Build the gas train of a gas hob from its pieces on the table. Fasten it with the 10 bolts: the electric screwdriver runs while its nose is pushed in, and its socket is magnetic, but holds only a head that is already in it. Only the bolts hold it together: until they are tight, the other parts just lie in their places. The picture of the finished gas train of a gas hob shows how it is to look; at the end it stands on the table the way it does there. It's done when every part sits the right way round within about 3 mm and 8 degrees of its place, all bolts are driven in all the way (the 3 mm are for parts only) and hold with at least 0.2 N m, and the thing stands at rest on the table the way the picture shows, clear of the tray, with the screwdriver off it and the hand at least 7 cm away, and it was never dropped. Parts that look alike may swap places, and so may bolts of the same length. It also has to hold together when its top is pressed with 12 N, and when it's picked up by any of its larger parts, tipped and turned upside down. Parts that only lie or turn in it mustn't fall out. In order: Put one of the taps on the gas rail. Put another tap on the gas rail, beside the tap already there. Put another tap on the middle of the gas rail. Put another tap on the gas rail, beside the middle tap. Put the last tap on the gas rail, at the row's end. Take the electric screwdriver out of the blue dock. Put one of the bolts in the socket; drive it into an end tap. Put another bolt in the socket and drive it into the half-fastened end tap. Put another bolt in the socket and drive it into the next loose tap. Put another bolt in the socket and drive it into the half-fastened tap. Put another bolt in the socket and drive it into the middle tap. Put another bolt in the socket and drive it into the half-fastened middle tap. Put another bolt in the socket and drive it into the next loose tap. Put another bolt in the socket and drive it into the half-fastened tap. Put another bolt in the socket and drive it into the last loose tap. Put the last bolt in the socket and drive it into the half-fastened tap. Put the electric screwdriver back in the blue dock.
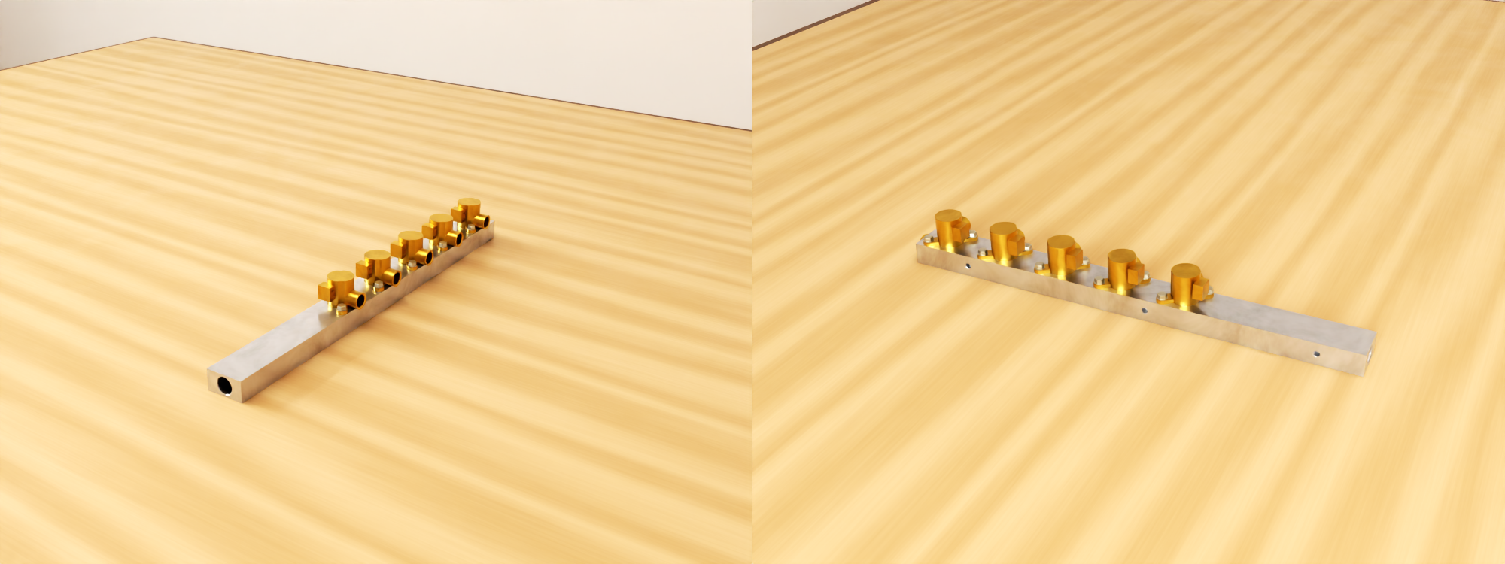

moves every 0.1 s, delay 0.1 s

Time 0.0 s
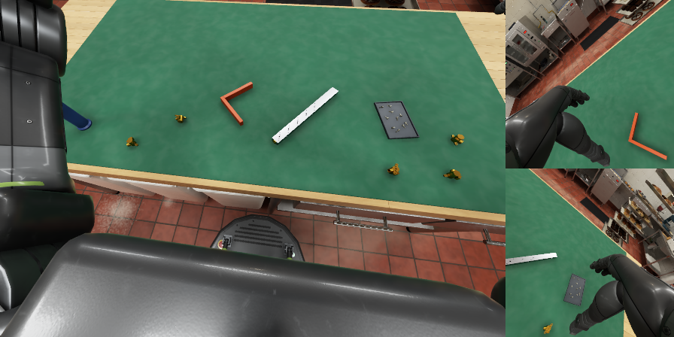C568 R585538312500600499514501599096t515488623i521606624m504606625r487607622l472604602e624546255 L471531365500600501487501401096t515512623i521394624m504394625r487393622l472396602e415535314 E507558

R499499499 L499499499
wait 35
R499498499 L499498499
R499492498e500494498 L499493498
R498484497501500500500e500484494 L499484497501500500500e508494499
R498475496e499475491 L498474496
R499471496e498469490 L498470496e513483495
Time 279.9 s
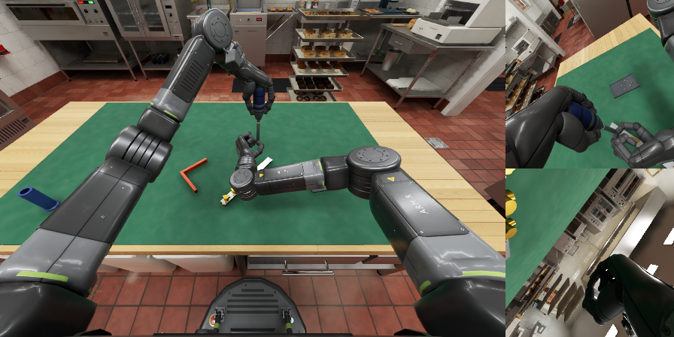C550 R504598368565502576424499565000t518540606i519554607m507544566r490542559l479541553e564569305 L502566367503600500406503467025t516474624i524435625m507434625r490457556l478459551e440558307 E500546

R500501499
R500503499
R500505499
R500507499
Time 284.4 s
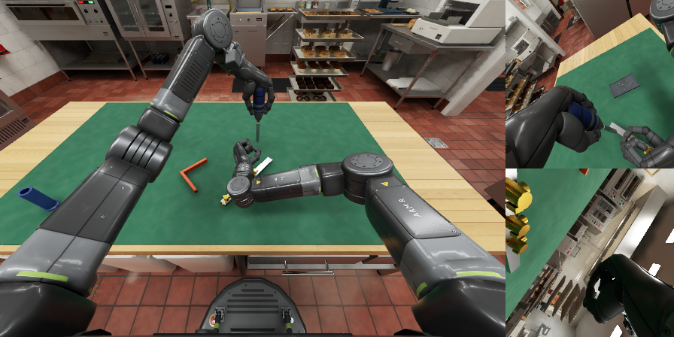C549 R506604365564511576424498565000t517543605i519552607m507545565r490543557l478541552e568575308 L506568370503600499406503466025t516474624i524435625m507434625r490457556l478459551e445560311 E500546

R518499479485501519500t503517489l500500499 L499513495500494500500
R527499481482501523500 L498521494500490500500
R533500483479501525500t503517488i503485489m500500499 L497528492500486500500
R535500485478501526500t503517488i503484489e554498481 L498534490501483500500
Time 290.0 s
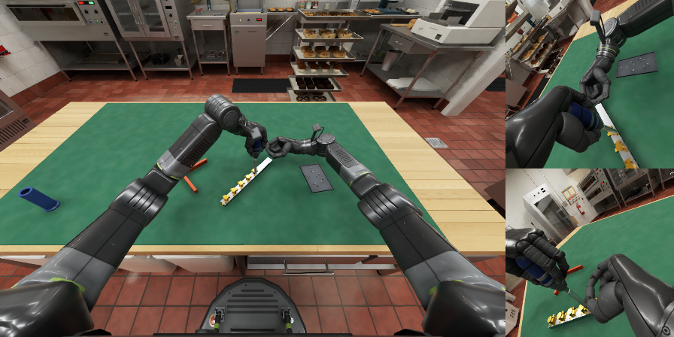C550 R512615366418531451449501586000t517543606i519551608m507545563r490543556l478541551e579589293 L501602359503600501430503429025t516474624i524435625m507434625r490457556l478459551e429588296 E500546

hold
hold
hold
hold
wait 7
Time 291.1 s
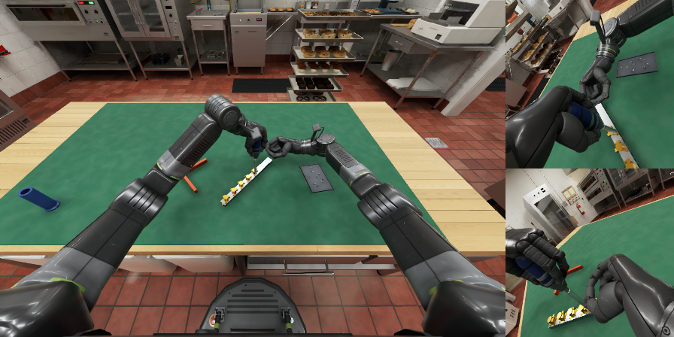C550 R512615366418531451449501586000t517543606i519551608m507545563r490543556l478541551e579589293 L501602359503600501430503429025t516474624i524435625m507434625r490457556l478459551e429588296 E500546

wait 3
Lm499516493
L499499500
L498501501
L498504500
L498508499
L499509499
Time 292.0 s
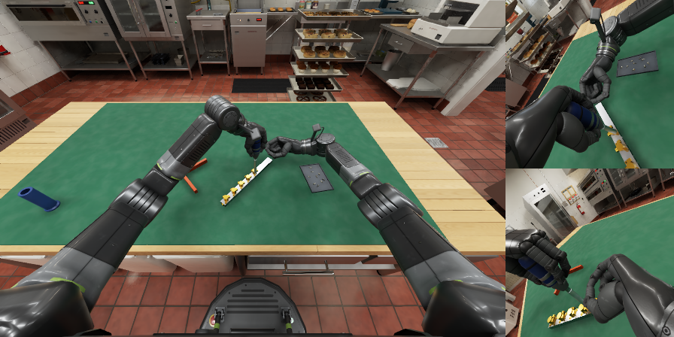C550 R512615366418531451449501586000t517543606i519551608m507545563r490543556l478541551e579589293 L500603359503600501430503429025t516474624i524435625m507434625r490457556l478459551e429589296 E500546

L499508500
L499504500
L498500499
L497498499
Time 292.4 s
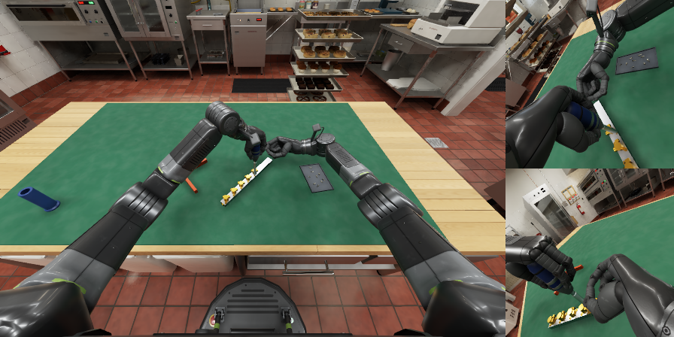C550 R512615366418531451449501586000t517543606i519551608m507545563r490543556l478541551e579589293 L500607359503600501430503429025t516474624i524435625m507434625r490457556l478459551e429591295 E500546

L497499499
hold
hold
hold
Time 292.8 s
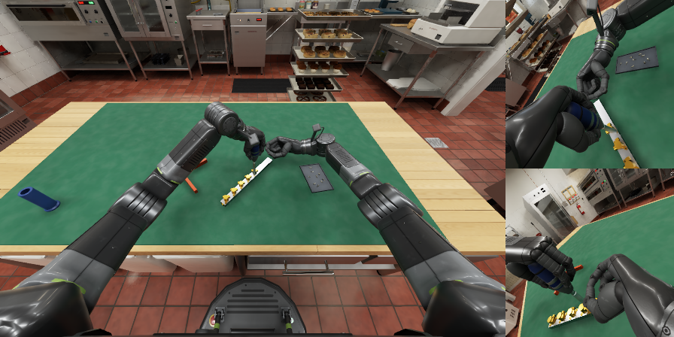C550 R512615366418531451449501586000t517543606i519551608m507545563r490543556l478541551e579589293 L499607359503600501430503429025t516474624i524435625m507434625r490457556l478459551e428591295 E500546

L501498499
hold
L502498499
hold
L499498499
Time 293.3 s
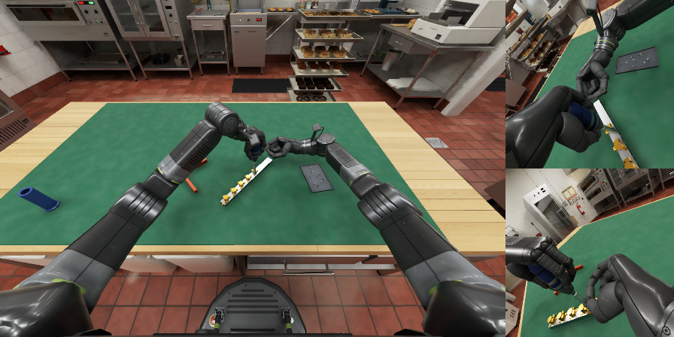C550 R512615366418531451449501586000t517543606i519551608m507545563r490543556l478541551e579589293 L500607360503600501430503429025t516474624i524435625m507434625r490457556l478459551e429591295 E500546

L498499499
L498500499
L499500499
hold
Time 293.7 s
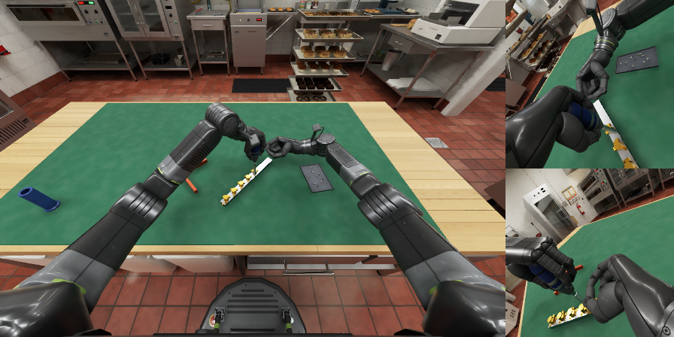C550 R512615366418531451449501586000t517543606i519551608m507545563r490543556l478541551e579589293 L500607360503600501430503429025t516474624i524435625m507434625r490457556l478459551e428591295 E500546

hold
hold
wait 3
Le507507498
hold
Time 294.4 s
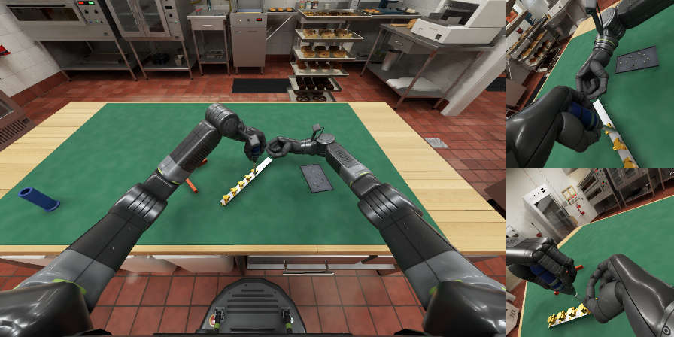C550 R512615366418531451449501586000t517543606i519551608m507545563r490543556l478541551e579589293 L499608360503600501430503429025t516474624i524435625m507434625r490457556l478459551e429592294 E500546

hold
hold
hold
hold
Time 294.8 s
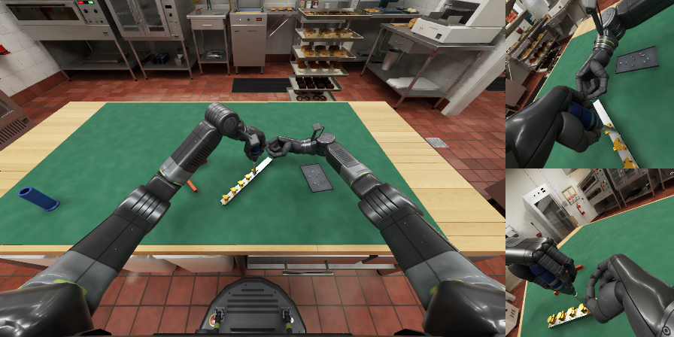C550 R512615366418531451449501586000t517543607i519551608m507545563r490543556l478541551e580589293 L499607359503600501430503429025t516474624i524435625m507434625r490457556l478459551e430593294 E500546

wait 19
Ri503485490
Rt502511495i501492498
Rt501498509i497508513m500499503r500499501l500500501
Rt499471519i495536519m500500502r500498504l501499502
Rt497454515i496549514m499500506r500499504l501498505
Rt496453506m499500506r500499507l501499504
Rt499470499i501518498m500500506r500499505l500499506
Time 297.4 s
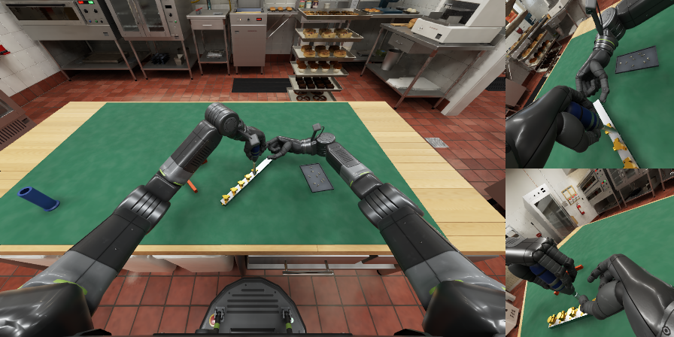C550 R512615366418531451449501586030t516519625i514584627m507545566r490541559l478540553e580589293 L500607359503600501430503429025t516474624i524435625m507434625r490457556l478459551e430593294 E500546

Rt501486498i501509498m500499505r500501503
Rt501494499r500500502
hold
hold
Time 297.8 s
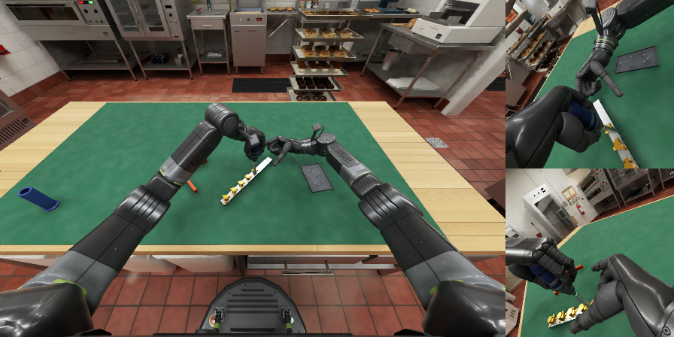C550 R512615366418531451449501586071t515488623i515604624m506543574r490540566l478539559e580589293 L500607359503600501430503429025t516474624i524435625m507434625r490457556l478459551e430593294 E500546

Rr500499501
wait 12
Rt500501500i500498500
R499499498t500507501i500493501
R497499498t500512501i500488500
R495499497t500515501i500492499
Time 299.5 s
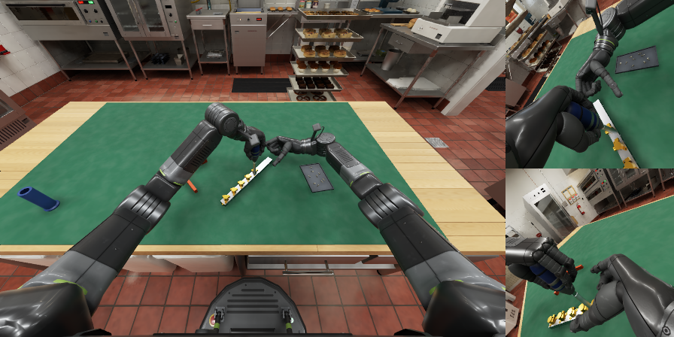C550 R512615365418531451449501586063t515492624i515596627m506543574r490540566l478539559e580589293 L499607359503600501430503429025t516474624i524435625m507434625r490457556l478459551e430593294 E500546

R493499496t500513500
R493499496t500513500i500494499
R492499496t500513500i500489500
R491499495t500513500i500487500
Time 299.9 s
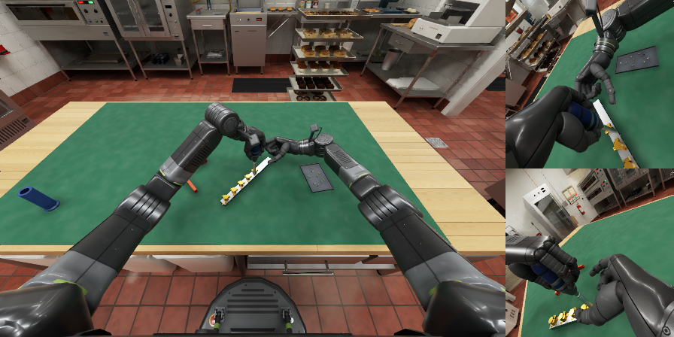C550 R510615365418531451449501586041t515509624i515587625m506543574r490540566l478539559e580590293 L500607359503600501430503429025t516474624i524435625m507434625r490457556l478459551e430593294 E500546

R490500494t500501500i500497500
R488499493t500510499i500489499m500500499r500501498l501500499
R486498492t501522495i502478495m500500497r500500497l501500497
R485497491t503534490i504467490r500500497
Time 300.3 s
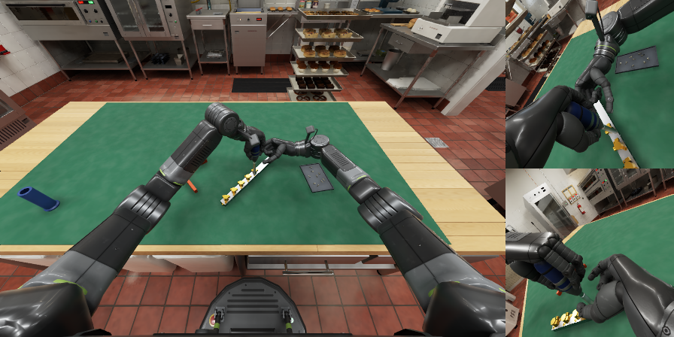C550 R505615363418531451449501586024t515520624i515574625m506543574r490540565l479539559e580591292 L500607359503600501430503429025t516474624i524435625m507434625r490457556l478459551e430593294 E500546

R486497491t499495501i499505501m500500501r500500502l500500501
R489497493t499483504r500500502l500500502
R489497493t499479505i497519505r500500502
Ri499508502r500500501l500500501
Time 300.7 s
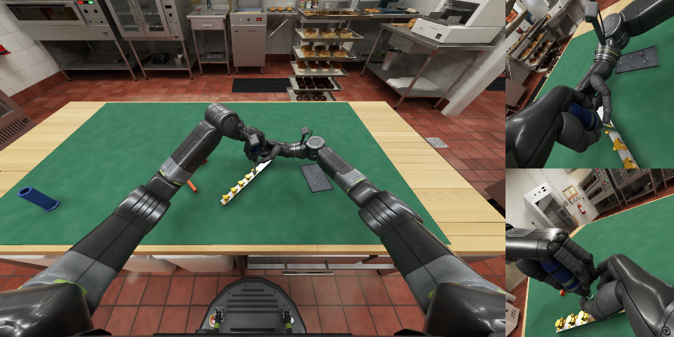C550 R501614360418531451449501586019t515523624i515571625m506543573r490540565l479539559e580593290 L499607359503600501430503429025t516475624i524435625m507434625r490457556l478459551e430593294 E500546

Rt500504500i500499500m500500501
R500499499t500512499i500493499
Rt500510499
Rt500506500i500495500
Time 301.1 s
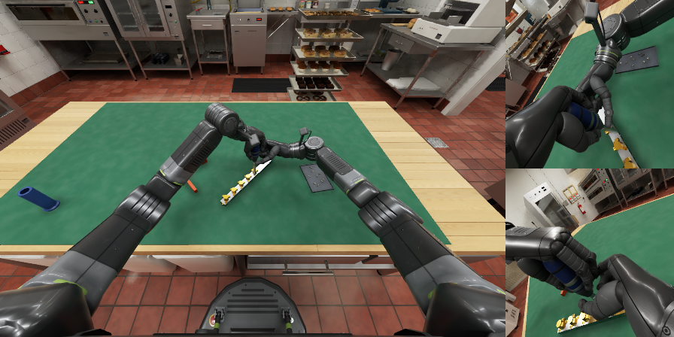C550 R500614360418531451449501586015t515527624i515571625m506543574r490540566l479539559e581593290 L500607359503600501430503429025t516475624i524435625m507434625r490457556l478459551e430593294 E500546

Rt500503500i500496500
Rt500503500i500496500
Rt500499500i500495500
Ri500496500
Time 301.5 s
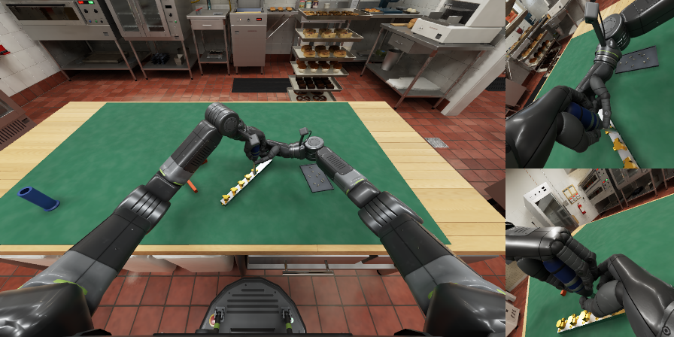C550 R500614359418531451449501586012t515528625i515567625m506543574r490540566l479539559e581593290 L500607359503600501430503429025t515475624i524435625m507434625r490457556l478459551e430593294 E500546

Ri500496500
Ri500495500
hold
Rt501505499i501496499
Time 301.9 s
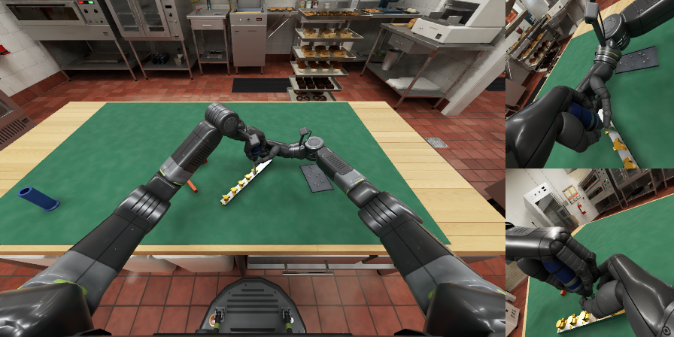C550 R500614360418531451449501586011t515527625i515563626m506543574r490540566l479539559e581593290 L500607359503600501430503429025t516475624i524435625m507434625r490457556l478459551e430593294 E500546

Rt502518495i503484494m500500498r500500498l500500498
Rt503529489i505474488m500500497r500500497
Rt504533486i506470485m500500497l501500497
Ri506470485m500500497r500500497
Rm500500497r500500497l501501497
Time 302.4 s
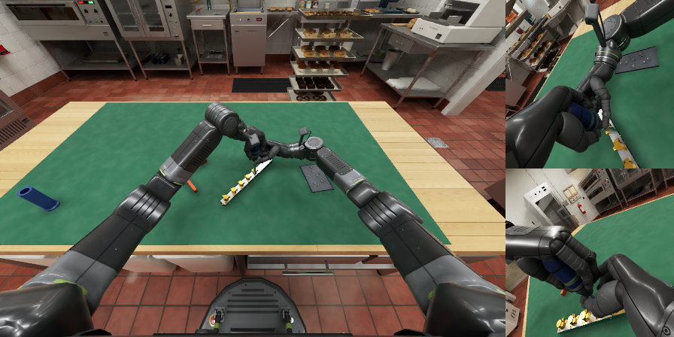C550 R500615359419531451449501586006t515531624i516560625m506543572r490540563l479539557e580593290 L500607360503600501430503429025t516475624i524435625m507434625r490457556l478459551e430592294 E500546

Rm500500497
Rm500500497r500500497l500500498
Rm500500497l500500498
Rm500500497r500501497l500500498
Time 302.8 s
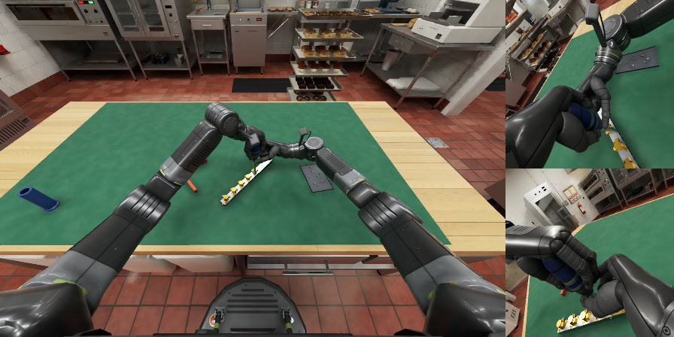C550 R500615359418531451449501586006t515531624i516561625m506544568r490540560l479540554e580593290 L500607360503600501430503429025t516475624i524435625m507434625r490457556l478459551e430592294 E500546

Rm500500497l500501498
Rm500500497r500501498
Rr500501498l500501499
Rm500501498l500501499
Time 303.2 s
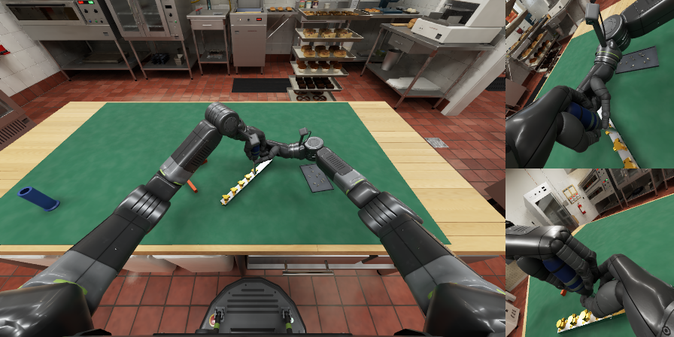C550 R500615359418531451449501586006t515531624i516561625m507544564r490541557l479541552e580593290 L500607360503600501430503429025t516475624i524435625m507434625r490457556l478459551e430592294 E500546

Rr499501499
Rr499502499
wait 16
L499500498
R500499499 L499504498
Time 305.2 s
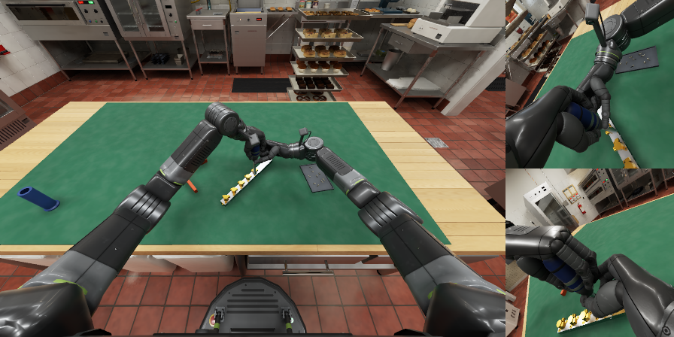C550 R500615359418531451449501586006t515531624i516561625m507545563r490543556l478542551e580593290 L500607360503600501430503429025t516475624i524435625m507434625r490457556l478459551e430593294 E500546

R500501499 L499508498
R500501500 L499511499m499515494
R500502500 L499513499
L499512499
